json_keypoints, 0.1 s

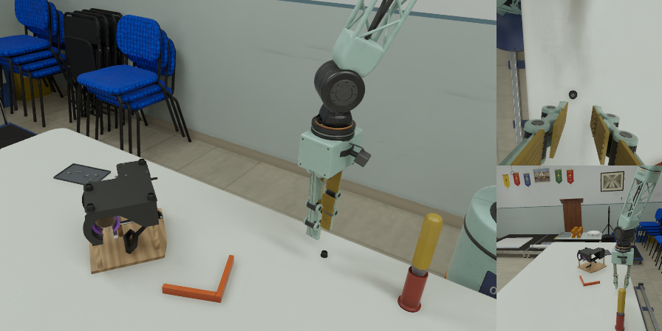R 342 -425 859, 0 0 -100, 98 -18 0, 37. Base. Camera 1094 -139 1461, -73 -48 -49, -55 83 2
{"arm": {"points": [342.0, -424.5, 979.3, 314.1, -419.8, 859.2, 370.6, -430.0, 859.4]}, "base": [0.0, 0.0, 0.000]}

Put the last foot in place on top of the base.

{"arm": {"points": [332.0, -411.3, 954.0, 303.4, -405.7, 834.1, 359.9, -415.9, 833.9]}, "base": [0.0, 0.1, 0.000]}
